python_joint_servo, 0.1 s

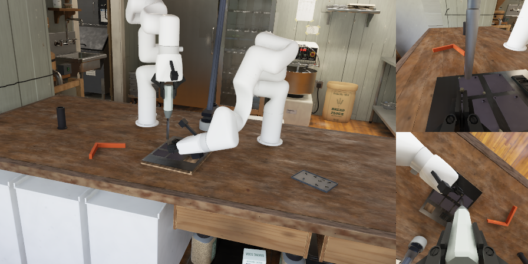R joints 46 -1 -12 107 0 74 1, 456 -66 293, 0 1 -100, 54 -84 -1, 34. L joints 6 35 16 117 80 59 -147, 471 -32 67, -20 -90 -38, -98 21 1, 2. Camera 1652 373 604, -91 -24 -35, -27 96 5
right.servo_j([0.802, -0.012, -0.216, 1.868, 0.004, 1.285, 0.013])
right.gripper.move(0.034)
left.servo_j([0.113, 0.613, 0.272, 2.036, 1.390, 1.037, -2.563])
left.gripper.move(0.002)

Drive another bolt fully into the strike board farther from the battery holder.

right.servo_j([0.802, -0.012, -0.216, 1.865, 0.004, 1.289, 0.013])
right.gripper.move(0.000)
left.servo_j([0.122, 0.614, 0.280, 2.036, 1.403, 1.024, -2.563])
left.gripper.move(0.000)
